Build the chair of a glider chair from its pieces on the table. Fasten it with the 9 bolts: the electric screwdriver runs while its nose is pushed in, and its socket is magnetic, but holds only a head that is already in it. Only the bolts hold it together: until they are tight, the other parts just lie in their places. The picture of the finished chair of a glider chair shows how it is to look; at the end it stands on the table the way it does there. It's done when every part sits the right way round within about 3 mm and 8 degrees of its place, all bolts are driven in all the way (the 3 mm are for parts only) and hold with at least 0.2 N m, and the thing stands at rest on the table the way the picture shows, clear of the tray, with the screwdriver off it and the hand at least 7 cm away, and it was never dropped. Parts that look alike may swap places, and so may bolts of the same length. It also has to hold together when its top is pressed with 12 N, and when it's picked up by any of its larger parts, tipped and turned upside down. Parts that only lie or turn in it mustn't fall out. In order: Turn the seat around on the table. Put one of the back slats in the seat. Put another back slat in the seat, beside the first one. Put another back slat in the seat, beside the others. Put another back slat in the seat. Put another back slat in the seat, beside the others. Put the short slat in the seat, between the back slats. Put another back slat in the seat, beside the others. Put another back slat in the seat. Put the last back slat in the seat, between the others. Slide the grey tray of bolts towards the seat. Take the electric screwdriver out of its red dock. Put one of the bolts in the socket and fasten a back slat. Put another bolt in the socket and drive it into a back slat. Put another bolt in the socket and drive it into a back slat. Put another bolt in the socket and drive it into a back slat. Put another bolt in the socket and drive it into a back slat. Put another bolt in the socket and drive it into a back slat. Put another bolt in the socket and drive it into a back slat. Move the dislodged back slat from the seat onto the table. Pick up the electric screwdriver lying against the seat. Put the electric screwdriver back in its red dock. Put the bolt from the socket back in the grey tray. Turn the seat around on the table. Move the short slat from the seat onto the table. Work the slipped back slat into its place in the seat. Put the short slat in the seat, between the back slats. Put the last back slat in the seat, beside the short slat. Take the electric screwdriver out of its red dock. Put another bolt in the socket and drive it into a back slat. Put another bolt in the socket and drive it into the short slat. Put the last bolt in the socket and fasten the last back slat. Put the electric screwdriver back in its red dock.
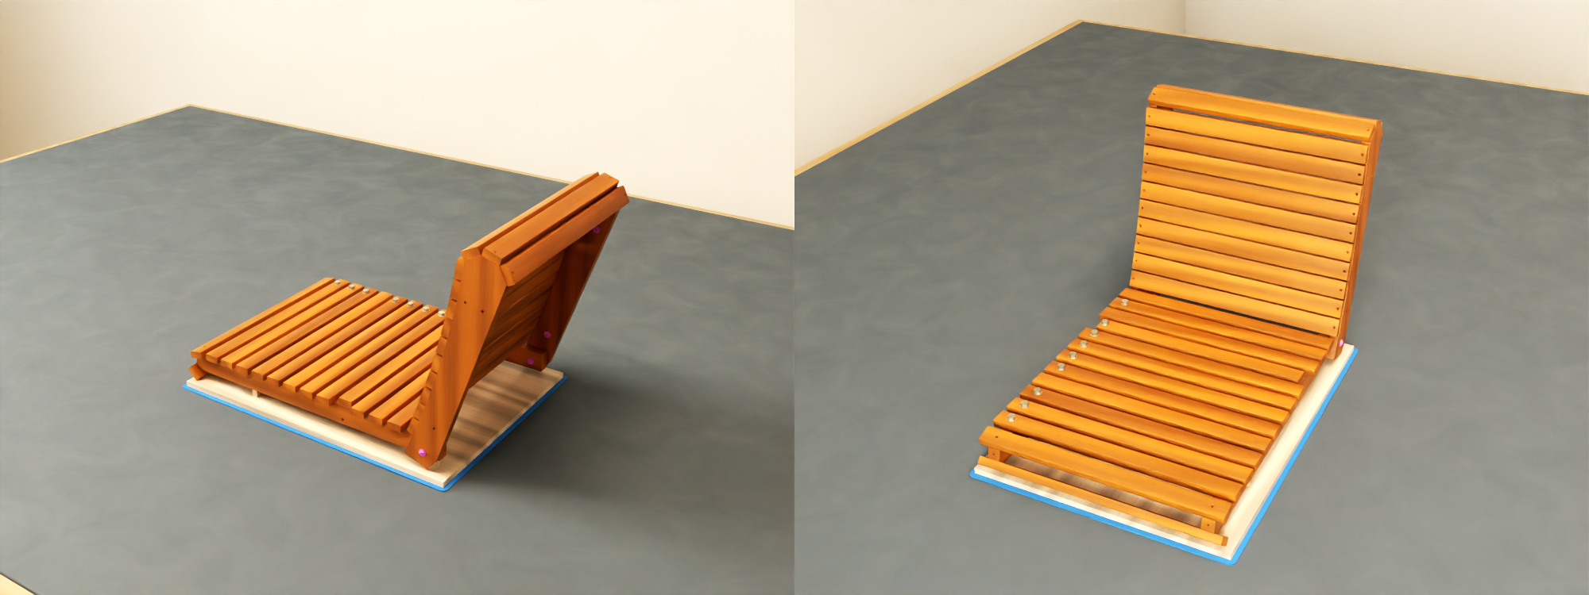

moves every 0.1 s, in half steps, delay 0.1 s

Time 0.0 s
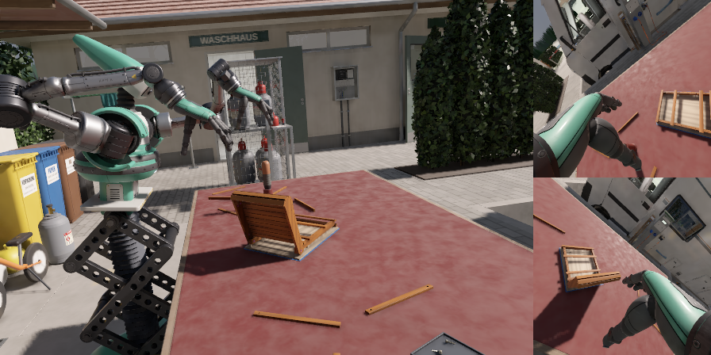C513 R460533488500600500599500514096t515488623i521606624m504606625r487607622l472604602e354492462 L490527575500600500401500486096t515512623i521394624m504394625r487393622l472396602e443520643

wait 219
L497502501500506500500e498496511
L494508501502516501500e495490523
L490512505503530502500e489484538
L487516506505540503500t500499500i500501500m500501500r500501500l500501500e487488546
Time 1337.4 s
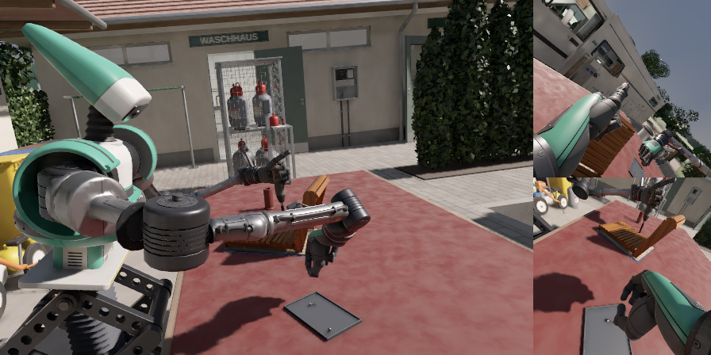C513 R518601440471596500497499600000t518536606i519558608m506544574r490540566l479539559e465547374 L508565536512498401402518488000t565405579i522466568m505461574r489465573l472458574e398594571

R480432578506518494500
R480440582504520493500e498474496
R475450589507522493500
R474456595508522491500
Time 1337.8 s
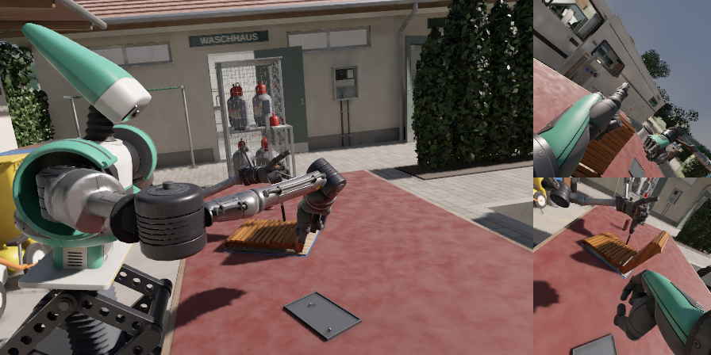C513 R514588456476597507510496599000t518536606i519558608m506544574r490540566l479539559e465542372 L508565536512498401402518488000t565405579i522466568m505461574r489465573l472458574e399594571

R473466597508522491500
R474470598508524491500e514476519
R473478600508524491500
R473484600507524490500
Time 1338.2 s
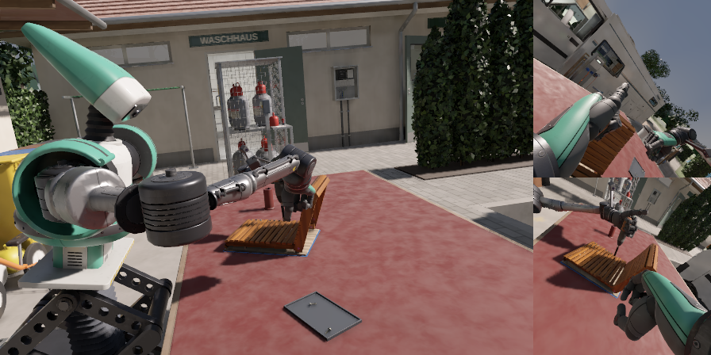C513 R509581476483597515525489596000t518536606i519558608m506544574r490540566l479539559e466538374 L508565536512498401402518488000t565405579i522466568m505461574r489465573l472458574e399594571

R472492601507524490500
R474500602508526491500e524466551
R474506602508526491500
R472512601507524490500
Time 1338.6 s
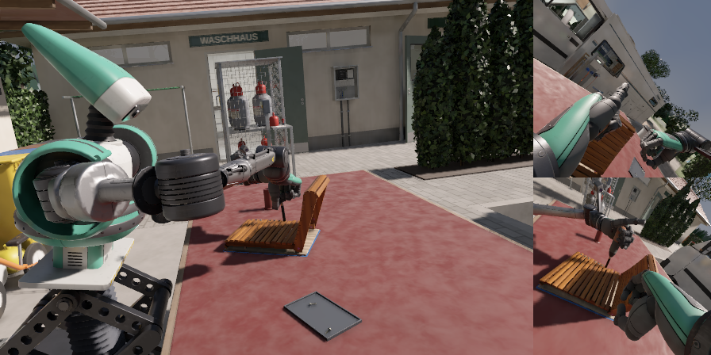C513 R504580496492597522540483590000t518536606i519558608m506544574r490540566l479539559e471532382 L508564536512498401402518488000t565405579i522466568m505461574r489465573l472458574e399594571

R471522598507524490500
R473530600507524490500 L501504498
R477538597507524490500
R479546594507522490500
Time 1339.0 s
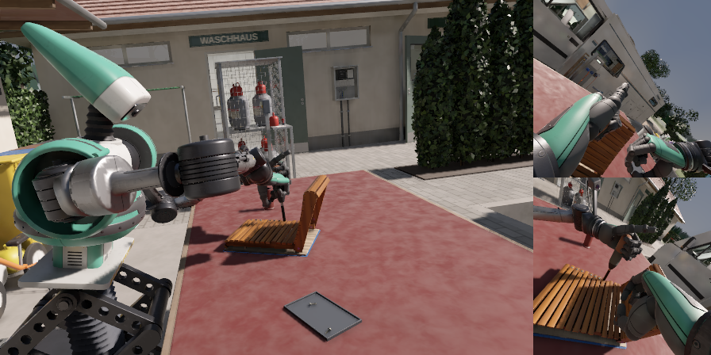C513 R498585519503596527554476581000t518536606i519558608m506544574r490540566l479539559e477531402 L508565536512498401402518488000t565405579i522466568m505461574r489465573l472458574e398594571

R482556582507520490500e512558584
R486562569505518492500
R489564553504516493500
R491564539503512495500
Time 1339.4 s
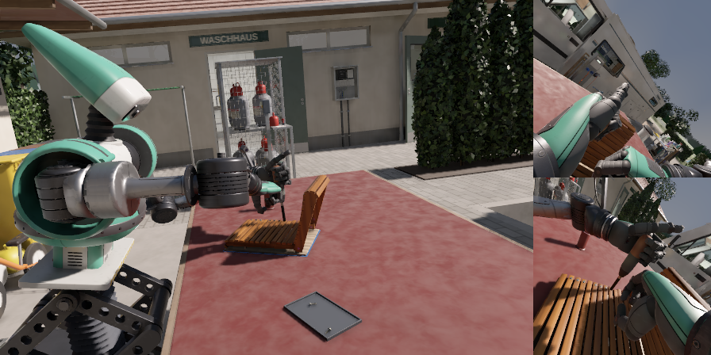C513 R495595532510595529561471574000t518536606i519558608m506544574r490540566l479539559e479540414 L508565536512498401402518488000t565405579i522466568m505461574r489465573l472458574e398594571

R495560526502508497500
R497554515e493536522
R501542506499502497500
R502534501
